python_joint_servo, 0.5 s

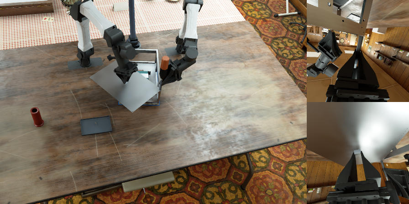R joints 28 -1 104 49 88 -4, 366 -137 900, 41 25 -87, -52 85 0, 17. L joints 20 7 116 -9 40 -18, 443 32 925, 29 -92 -27, 95 31 -1, 11. Camera 1401 -410 2071, -58 25 -78, 29 95 9
right.servo_j([0.481, -0.022, 1.809, 0.848, 1.538, -0.063])
right.gripper.move(0.017)
left.servo_j([0.348, 0.126, 2.022, -0.153, 0.703, -0.320])
left.gripper.move(0.011)

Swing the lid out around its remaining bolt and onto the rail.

right.servo_j([0.480, -0.020, 1.806, 0.851, 1.536, -0.062])
right.gripper.move(0.007)
left.gripper.move(0.010)
